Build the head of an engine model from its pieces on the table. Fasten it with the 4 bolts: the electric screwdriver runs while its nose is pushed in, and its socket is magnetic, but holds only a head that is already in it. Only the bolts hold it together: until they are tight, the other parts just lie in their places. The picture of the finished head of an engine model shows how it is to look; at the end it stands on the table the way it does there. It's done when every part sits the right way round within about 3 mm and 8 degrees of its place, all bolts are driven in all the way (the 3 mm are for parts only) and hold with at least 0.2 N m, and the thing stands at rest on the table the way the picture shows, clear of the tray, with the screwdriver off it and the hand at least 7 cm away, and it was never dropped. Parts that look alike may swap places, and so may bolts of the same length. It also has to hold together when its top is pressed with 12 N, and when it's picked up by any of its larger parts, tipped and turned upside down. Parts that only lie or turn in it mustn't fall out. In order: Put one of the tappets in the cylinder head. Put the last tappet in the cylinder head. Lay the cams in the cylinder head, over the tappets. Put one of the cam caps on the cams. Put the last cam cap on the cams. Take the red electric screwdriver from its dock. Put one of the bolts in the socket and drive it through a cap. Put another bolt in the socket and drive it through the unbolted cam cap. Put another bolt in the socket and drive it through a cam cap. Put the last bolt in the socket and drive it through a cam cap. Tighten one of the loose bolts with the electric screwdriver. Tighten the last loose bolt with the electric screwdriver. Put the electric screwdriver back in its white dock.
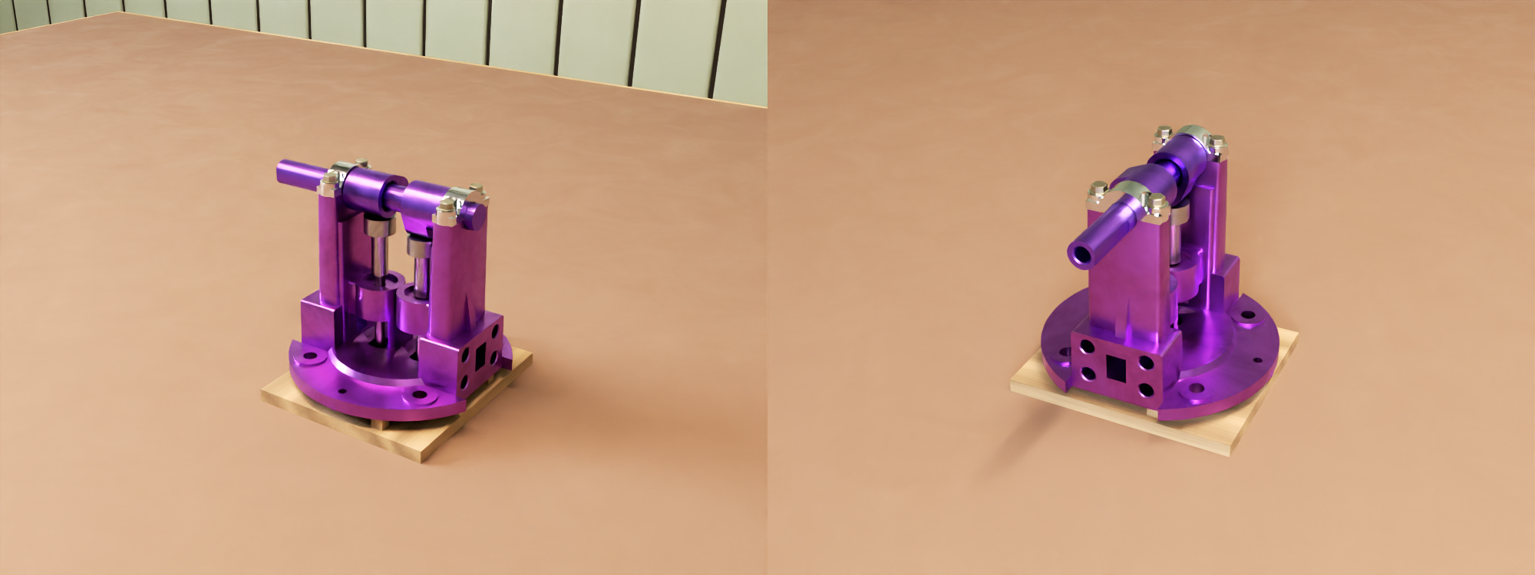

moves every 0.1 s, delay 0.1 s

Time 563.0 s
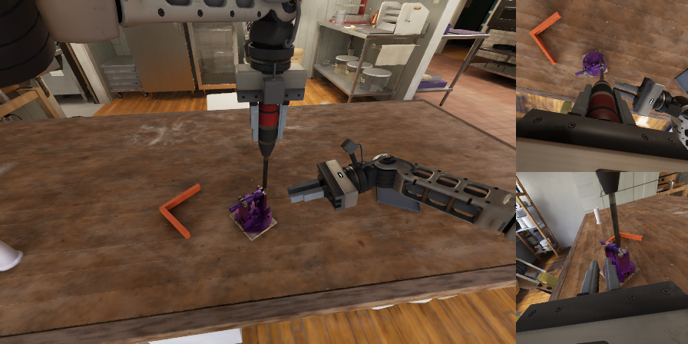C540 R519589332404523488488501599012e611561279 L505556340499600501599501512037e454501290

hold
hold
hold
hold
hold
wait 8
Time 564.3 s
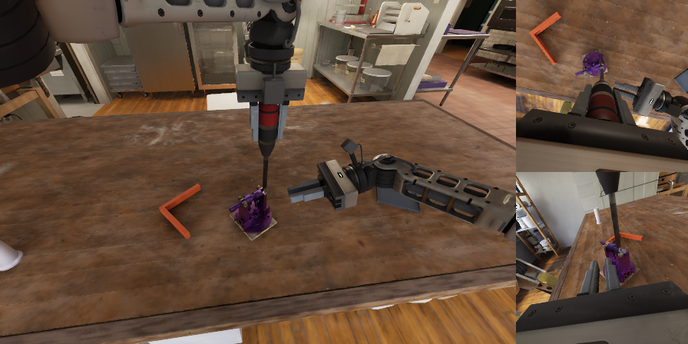C540 R519589332404523488488501599012e611561279 L505556340499600501599501512037e454501290

hold
hold
hold
hold
hold
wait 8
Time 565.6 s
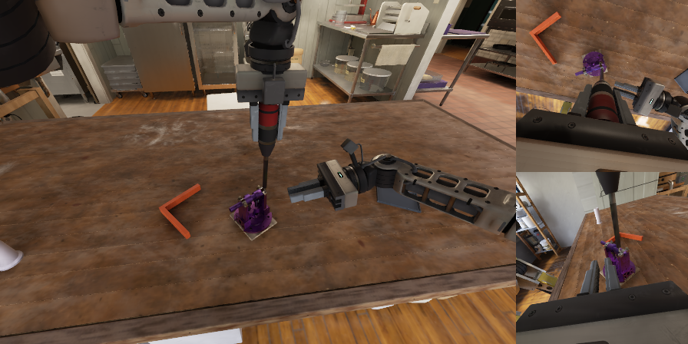C540 R519589332404523488488501599012e611561279 L505556340499600501599501512037e454501290

hold
hold
hold
hold
hold
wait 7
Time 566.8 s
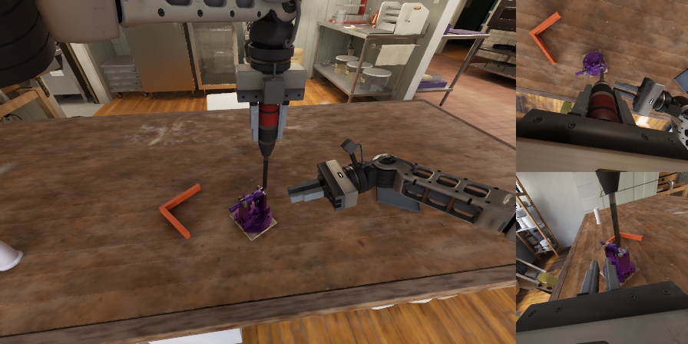C540 R519589332404523488488501599012e611561279 L505556340499600501599501512037e454501290

hold
hold
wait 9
L501500501
L502501501
L501502501
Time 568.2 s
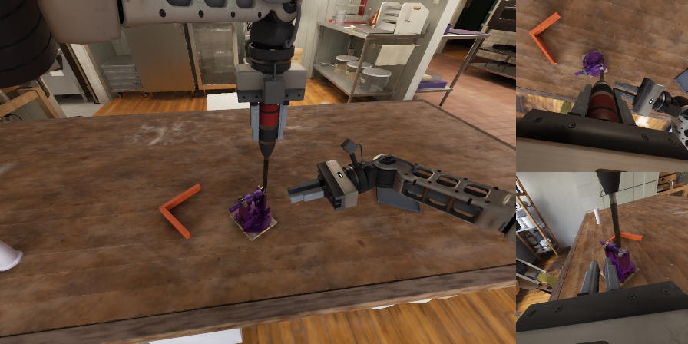C540 R519589332404523488488501599012e611561279 L506556340499600501599501512037e454501290

L500501500
L500501500
L500501499
L500501499
L499501500
